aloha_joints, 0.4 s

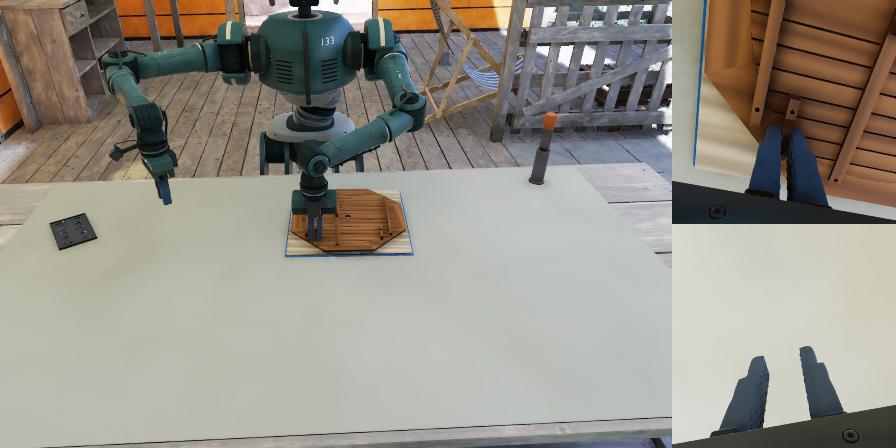R joints 94 62 -100 92 -88 84 -90, 480 -364 144, 0 0 -100, -87 -50 0, 28. L joints 76 10 -93 70 -102 80 -120, 503 10 30, 0 0 -100, 4 100 0, 7. Torso joints 357. Base. Camera 1610 23 793, -83 3 -55, 5 100 -1
[1.318, 0.168, -1.626, 1.226, -1.773, 1.396, -2.098, 0.06, 1.647, 1.087, -1.737, 1.611, -1.538, 1.469, -1.576, 0.25, 0.357, 0.000, 0.000, 0.000]

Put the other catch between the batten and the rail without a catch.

[1.319, 0.168, -1.627, 1.228, -1.773, 1.397, -2.097, 0.20, 1.647, 1.087, -1.737, 1.611, -1.538, 1.469, -1.576, 0.25, 0.356, 0.000, 0.000, 0.000]
